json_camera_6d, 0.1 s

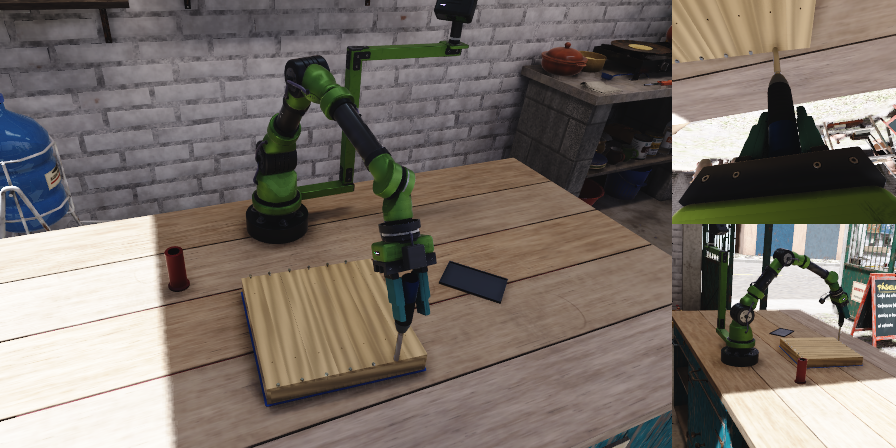R 127 146 823, 15 99 9, 92 -17 35, 36. Camera 751, 5 -84 -55
{"arm": {"position": [0.127, 0.146, 0.823], "rotation": [-0.358, -0.030, 0.933, 0.922, -0.168, 0.348], "gripper": 0.036}}

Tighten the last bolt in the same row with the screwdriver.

{"arm": {"position": [0.127, 0.145, 0.823], "rotation": [-0.355, -0.032, 0.934, 0.923, -0.172, 0.345], "gripper": 0.000}}
